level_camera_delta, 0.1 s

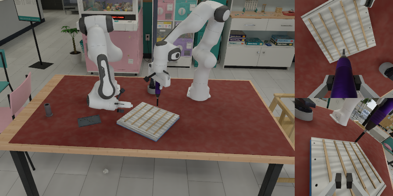R -115 867 1346, 88 35 33, 47 -47 -75, 9. L 71 731 1375, -4 100 -2, -53 0 85, 35. Camera 973, 0 51 86, 100 0 0

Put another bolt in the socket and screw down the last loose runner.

R478503497469487501501 L540519505500500499490
